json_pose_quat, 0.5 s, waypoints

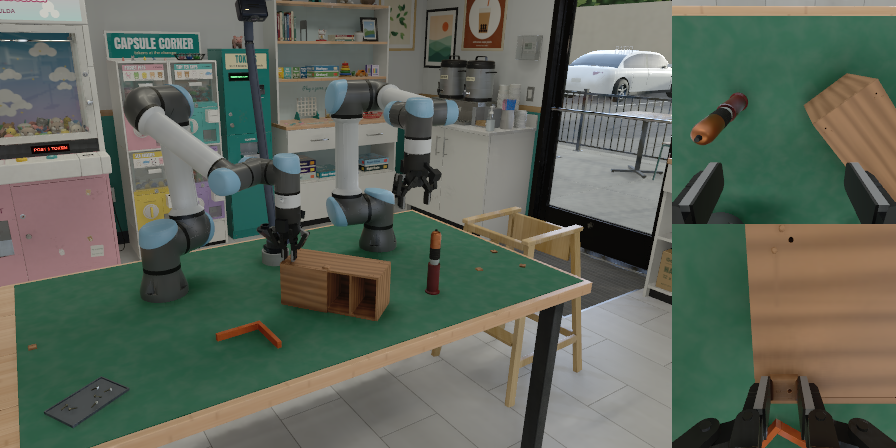R 331 -101 168, 0 0 -100, 79 61 0, 20. L 517 220 326, 0 -1 -100, 0 -100 1, 85. Camera 1676 -737 758, -81 48 -32, 51 86 0
{"right": {"position": [0.331, -0.101, 0.168], "rotation": [0.002, -0.439, -0.898, 0.001], "gripper": 0.020}, "left": {"position": [0.517, 0.220, 0.326], "rotation": [0.003, 1.000, 0.000, 0.001], "gripper": 0.085}}

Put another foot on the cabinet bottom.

{"right": {"position": [0.331, -0.101, 0.163], "gripper": 0.014}}
